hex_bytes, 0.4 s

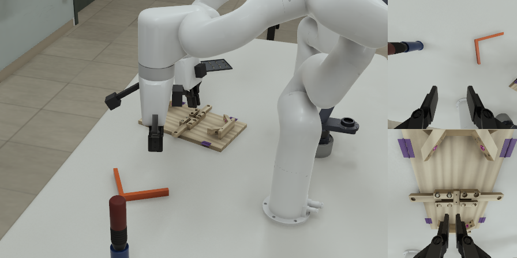R 29 790 1516, 19 98 -9, 51 -2 86, 11. L -59 617 1006, 0 100 0, -2 0 100, 52. Camera 896, 2 51 86, 100 -4 0

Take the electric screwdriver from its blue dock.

3CB85A7B0823DF3809DF89B73FD6DF7F27EF50C6AC
